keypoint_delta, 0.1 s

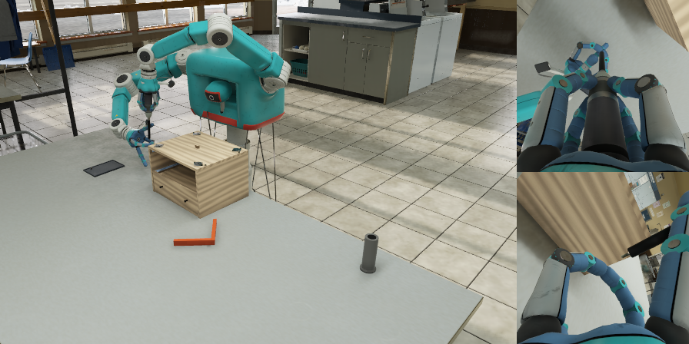R -454 692 1719, 75 12 -65, -62 -21 -76, 0, tips 0 -4 110, 89 0 115, 0 5 111, -89 0 114. L -437 525 1708, -11 99 7, 75 13 -65, 22, tips 0 15 122, 17 0 122, 0 -20 122, -19 0 122. Base. Camera 1588, 0 43 90, 100 0 0

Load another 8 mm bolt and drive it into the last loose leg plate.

R501492500499500499499500499t500501500i504500497m500498499r500500500 L500500500489498510511502490t499477484i464501472m497534475r537501471 B500500500
